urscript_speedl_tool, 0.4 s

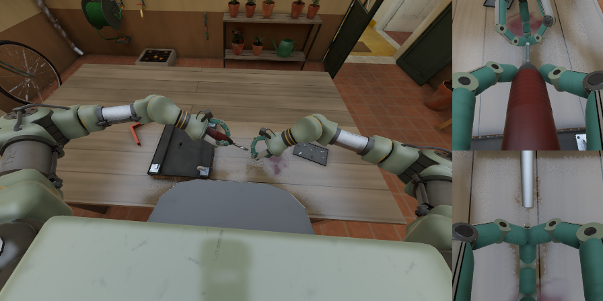R 111 542 324, -67 74 4, 43 35 83, 0, tips 0 -8 132, 7 4 132, -6 4 131. L -5 453 332, 82 56 -6, 14 -32 -94, 26, tips 0 22 145, 17 -10 145, -18 -10 144. Base. Camera 1369, 0 85 53, 100 0 0

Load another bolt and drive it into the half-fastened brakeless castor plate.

speedl(in_tool([0.016, -0.007, 0.001, 0.00, 0.00, 0.00]), a=5) # right
rq_move(255) # right
set_thumb([0.000, 0.000, 0.000]) # right
set_index([0.000, 0.000, 0.000]) # right
set_middle([0.000, 0.000, 0.000]) # right
speedl(in_tool([0.000, 0.000, 0.000, 0.00, 0.00, 0.00]), a=5) # left
rq_move(235) # left
set_thumb([0.000, 0.000, 0.000]) # left
set_index([0.000, 0.000, 0.000]) # left
set_middle([0.002, 0.003, 0.000]) # left
set_base([0.000, 0.000, 0.000])
